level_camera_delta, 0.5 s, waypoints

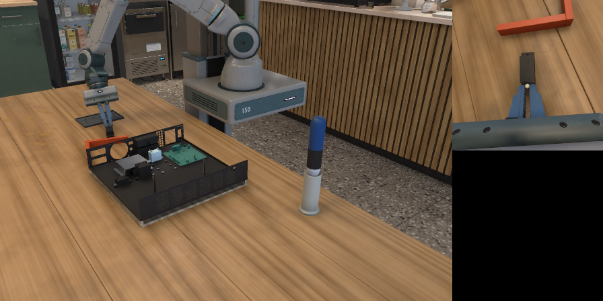R -401 519 1292, 25 88 -41, -93 10 -35, 6. Base. Camera 1304, 0 43 90, 100 0 0

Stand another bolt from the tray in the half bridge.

R499504500500500500494 B500500500
